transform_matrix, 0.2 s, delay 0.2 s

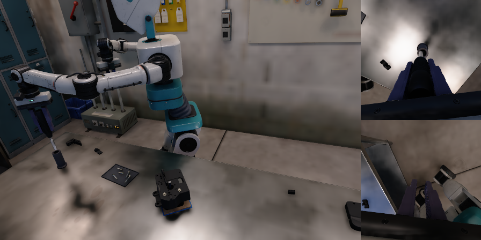R 341 -140 237, 0 1 -100, -86 -52 0, 18. L 595 264 220, -1 1 -100, 99 16 0, 32. Base. Camera 40 1220 703, -5 -87 -48, -99 11 -9
right matrix: 0.515 -0.857 -0.003 0.341 -0.857 -0.515 0.005 -0.140 -0.006 0.000 -1.000 0.237; gripper: 0.018
left matrix: -0.155 0.988 -0.005 0.595 0.988 0.155 0.007 0.264 0.008 -0.004 -1.000 0.220; gripper: 0.032
base: 0.000 0.000 0.000

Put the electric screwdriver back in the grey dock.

right matrix: 0.514 -0.858 -0.003 0.340 -0.858 -0.514 0.007 -0.140 -0.008 -0.001 -1.000 0.237
left matrix: -0.156 0.988 0.004 0.599 0.988 0.156 0.007 0.262 0.007 0.005 -1.000 0.210; gripper: 0.000
